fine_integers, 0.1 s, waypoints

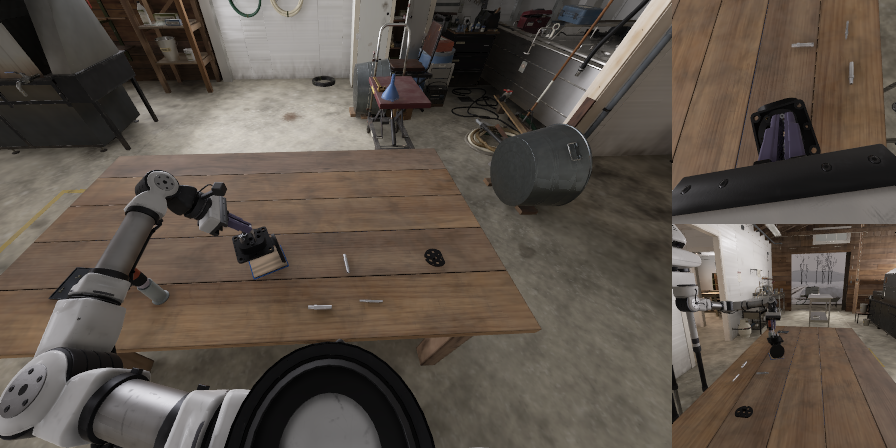R 707 228 967, 15 -61 -78, -95 -30 5, 4. Base. Camera 248 -4 1479, 67 -3 -75, -5 -100 0
70697,22767,96666,21179,-15326,7048,436,0,0,0

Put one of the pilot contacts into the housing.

70202,22596,95933,21259,-15702,7577,22,11,25,3
